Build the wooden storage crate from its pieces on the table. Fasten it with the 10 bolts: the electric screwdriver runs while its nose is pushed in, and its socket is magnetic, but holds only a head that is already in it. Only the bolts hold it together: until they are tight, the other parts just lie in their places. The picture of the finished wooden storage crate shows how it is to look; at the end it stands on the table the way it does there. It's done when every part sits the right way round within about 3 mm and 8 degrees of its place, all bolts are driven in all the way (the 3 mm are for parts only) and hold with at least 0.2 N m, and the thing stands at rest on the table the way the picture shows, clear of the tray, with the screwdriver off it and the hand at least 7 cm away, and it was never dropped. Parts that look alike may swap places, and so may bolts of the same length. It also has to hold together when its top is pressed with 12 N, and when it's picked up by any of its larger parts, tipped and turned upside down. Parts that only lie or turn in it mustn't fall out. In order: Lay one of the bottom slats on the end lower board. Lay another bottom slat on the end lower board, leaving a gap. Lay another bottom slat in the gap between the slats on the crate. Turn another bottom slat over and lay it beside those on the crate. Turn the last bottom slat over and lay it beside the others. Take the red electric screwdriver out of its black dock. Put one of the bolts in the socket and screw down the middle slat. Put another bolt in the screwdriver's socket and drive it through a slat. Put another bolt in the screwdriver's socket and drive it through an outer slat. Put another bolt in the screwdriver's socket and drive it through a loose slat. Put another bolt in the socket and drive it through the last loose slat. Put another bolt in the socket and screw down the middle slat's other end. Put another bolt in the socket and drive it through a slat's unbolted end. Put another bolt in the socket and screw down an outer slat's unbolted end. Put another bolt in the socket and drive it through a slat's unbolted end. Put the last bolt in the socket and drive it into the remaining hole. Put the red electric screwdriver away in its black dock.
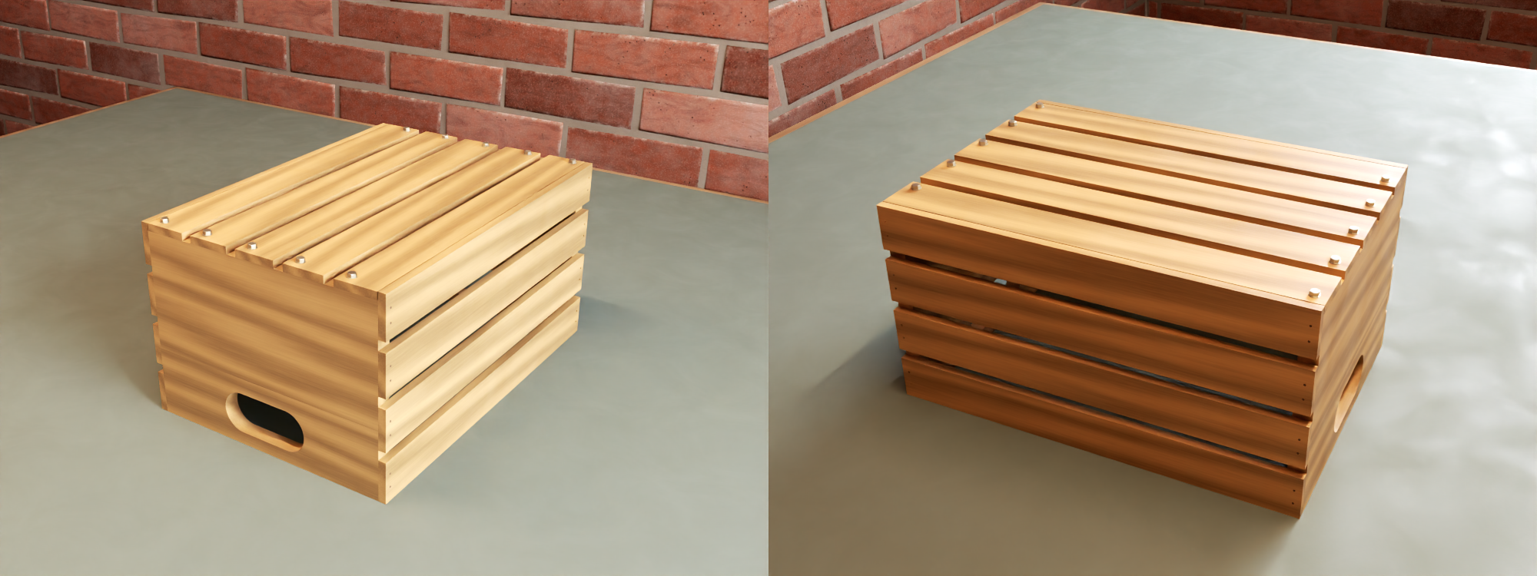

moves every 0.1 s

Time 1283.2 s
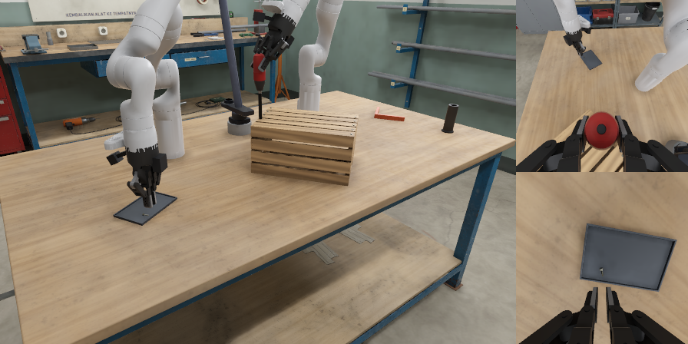C526 R428620457500600501527499596011e449480502 L498551539449580469448500586037e576462629

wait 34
L503507501
hold
hold
hold
hold
hold
hold
hold
hold
R499501500500499500504
R498502501500498500500
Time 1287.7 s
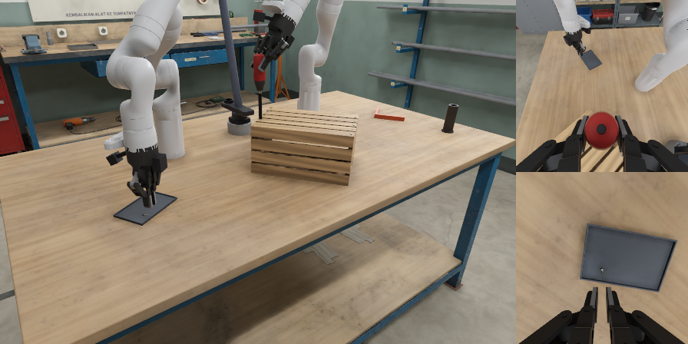C526 R427620457500600501526499596016e449480502 L498551539449580469448500586037e576462629

R497504501501497500500
R497505501501496500500
R496505501500496500500
R496505502500496500500
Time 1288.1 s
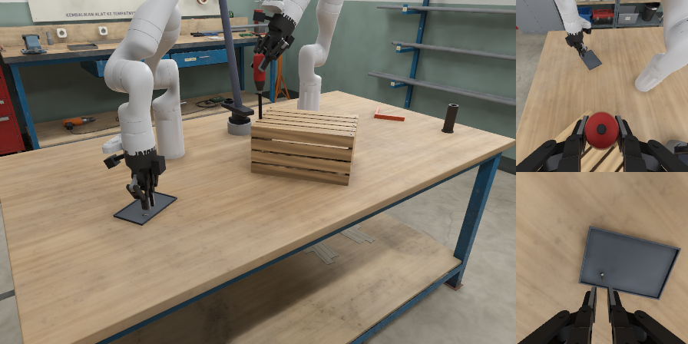C526 R426622458500600501521499598015e448481501 L498551539449580469448500586037e576462629

R496505501500496500500
R497504500500496500500
R497504501500496500500
R496505501500497500500
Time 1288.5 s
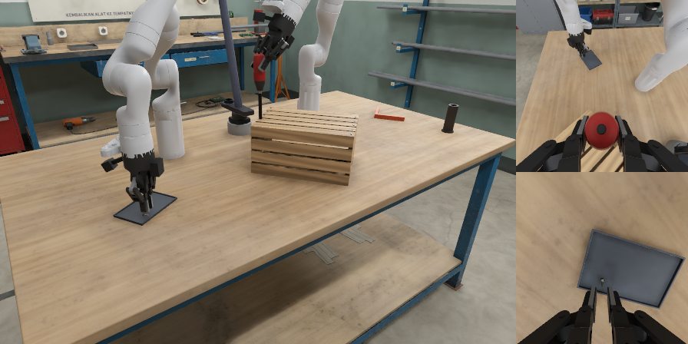C526 R425624458500600502515498599015e446481499 L498551539449580469448500586037e576462629

R496505500500497500500
R496504500500496500500
R497504500500496500500
R496505501500497500500
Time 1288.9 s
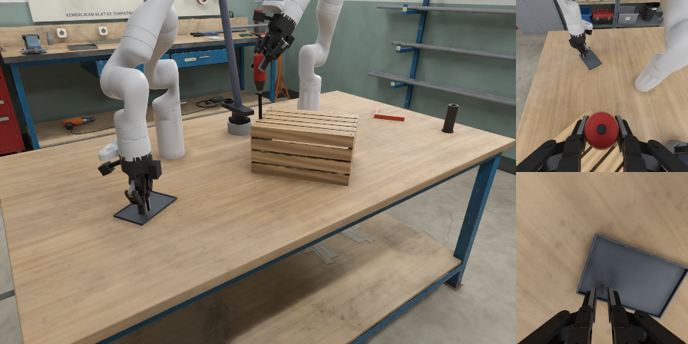C526 R423626458500600502510498599015e444482497 L498551539449580469448500586037e576462629

R498505501
R499505501
R500505500
R500504500
